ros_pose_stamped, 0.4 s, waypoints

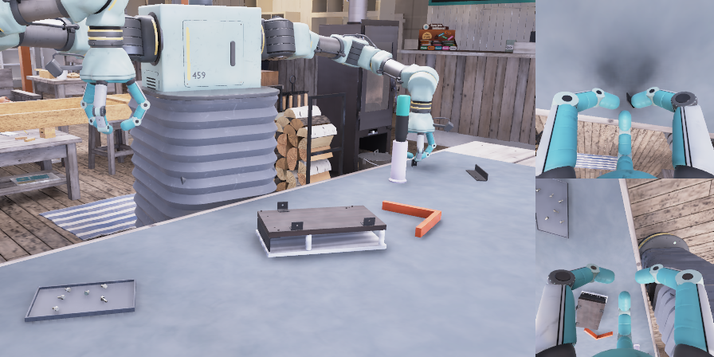R 374 -331 214, 0 0 -100, -85 53 0, 32, tips 0 -24 133, 21 12 133, -21 12 133. L 199 629 17, -1 -1 -100, 81 -59 0, 19, tips 0 19 130, 14 -8 129, -15 -8 129. Base. Camera 1345 -570 389, -83 49 -26, 50 86 1
right_pose: {position: {x: 0.3736, y: -0.3309, z: 0.2144}, orientation: {x: 0.486, y: -0.874, z: 0.000, w: 0.000}}
right_gripper: {position: 0.0318}
right_thumb: {thumb_x: 0.0000, thumb_y: -0.0240, thumb_z: 0.1328}
right_index: {index_x: 0.0206, index_y: 0.0123, index_z: 0.1330}
right_middle: {middle_x: -0.0207, middle_y: 0.0116, middle_z: 0.1325}
left_pose: {position: {x: 0.1990, y: 0.6293, z: 0.0166}, orientation: {x: 0.892, y: 0.452, z: -0.005, w: 0.001}}
left_gripper: {position: 0.0189}
left_thumb: {thumb_x: 0.0000, thumb_y: 0.0188, thumb_z: 0.1304}
left_index: {index_x: 0.0145, index_y: -0.0082, index_z: 0.1292}
left_middle: {middle_x: -0.0147, middle_y: -0.0082, middle_z: 0.1292}
base: {forward: 0.0000, left: 0.0000, turn_left: 0.000}

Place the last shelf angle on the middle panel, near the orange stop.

right_pose: {position: {x: 0.3734, y: -0.3309, z: 0.2143}, orientation: {x: 0.486, y: -0.874, z: -0.001, w: 0.000}}
right_gripper: {position: 0.0316}
right_thumb: {thumb_x: 0.0000, thumb_y: -0.0235, thumb_z: 0.1330}
right_index: {index_x: 0.0207, index_y: 0.0124, index_z: 0.1329}
right_middle: {middle_x: -0.0208, middle_y: 0.0116, middle_z: 0.1325}
left_pose: {position: {x: 0.1905, y: 0.6178, z: 0.0113}, orientation: {x: 0.887, y: 0.461, z: -0.004, w: 0.002}}
left_gripper: {position: 0.0062}
left_thumb: {thumb_x: 0.0000, thumb_y: 0.0128, thumb_z: 0.1289}
left_index: {index_x: 0.0080, index_y: -0.0042, index_z: 0.1273}
left_middle: {middle_x: -0.0082, middle_y: -0.0052, middle_z: 0.1273}
base: {forward: 0.0000, left: -0.0002, turn_left: 0.000}
